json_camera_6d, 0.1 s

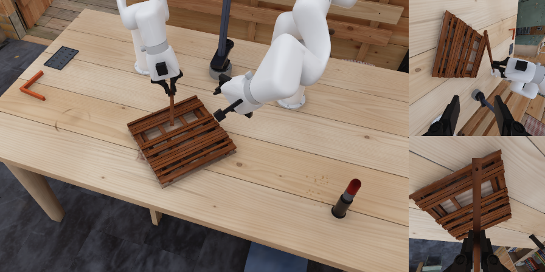R -120 -168 1284, 22 77 59, 97 -22 -7, 11. L 65 -109 1071, -45 6 89, -59 -77 -25, 56. Camera 1122, -1 -62 -78
{"right": {"position": [-0.120, -0.168, 1.284], "rotation": [-0.071, -0.594, 0.801, 0.974, -0.215, -0.073], "gripper": 0.011}, "left": {"position": [0.065, -0.109, 1.071], "rotation": [-0.668, 0.642, -0.378, -0.593, -0.765, -0.252], "gripper": 0.056}}

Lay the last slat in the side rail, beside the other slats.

{"right": {"position": [-0.126, -0.154, 1.296], "rotation": [-0.340, -0.543, 0.768, 0.921, -0.358, 0.154], "gripper": 0.000}, "left": {"position": [0.107, -0.093, 1.055], "rotation": [-0.638, 0.672, -0.376, -0.660, -0.729, -0.183], "gripper": 0.056}}
